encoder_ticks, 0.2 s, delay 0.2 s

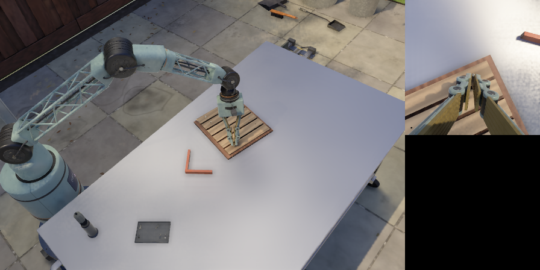R joints 7 56 68 -20 60 111, 980 -210 52, -7 -29 -95, -96 29 -2, 6. Torso joints 10. Base. Camera 623 -1182 1404, 13 61 -78, 94 -33 -10
2123,2688,2820,1822,2726,3313,6,10,0,0,2048

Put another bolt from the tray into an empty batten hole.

2123,2690,2823,1821,2723,3315,0,10,0,0,2048
